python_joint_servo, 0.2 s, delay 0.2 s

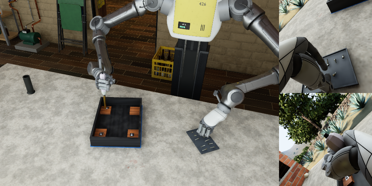R joints 8 66 -42 104 35 28 108, 571 -290 211, 15 99 3, 99 -15 4, 0, tips 23 65 114, 22 44 70, 6 43 69, -10 40 65. L joints 41 55 -73 109 34 -39 42, 587 173 27, -3 -4 -100, -79 61 0, 2, tips 18 -38 122, 19 -64 124, 7 -48 80, -11 -43 71. Torso joints 754. Base. Camera 1455 127 863, -77 -25 -59, -32 95 0
right.servo_j([0.138, 1.151, -0.742, 1.823, 0.606, 0.490, 1.886])
right.gripper.move(0.000)
right.move_thumb(0.023, 0.065, 0.114)
right.move_index(0.022, 0.044, 0.070)
right.move_middle(0.006, 0.043, 0.069)
right.move_ring(-0.010, 0.040, 0.065)
left.servo_j([0.723, 0.968, -1.282, 1.908, 0.599, -0.678, 0.735])
left.gripper.move(0.002)
left.move_thumb(0.018, -0.038, 0.122)
left.move_index(0.019, -0.064, 0.124)
left.move_middle(0.007, -0.048, 0.080)
left.move_ring(-0.011, -0.043, 0.071)
torso.move(0.754)
base.move(0.000, 0.000, 0.000)

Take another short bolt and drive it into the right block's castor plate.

right.servo_j([0.138, 1.143, -0.747, 1.814, 0.608, 0.496, 1.888])
right.move_thumb(0.024, 0.069, 0.112)
right.move_index(0.023, 0.050, 0.062)
right.move_middle(0.005, 0.050, 0.064)
right.move_ring(-0.011, 0.048, 0.058)
left.servo_j([0.623, 0.904, -1.205, 1.921, 0.429, -0.815, 0.922])
left.move_thumb(0.017, -0.038, 0.122)
left.move_index(0.018, -0.064, 0.124)
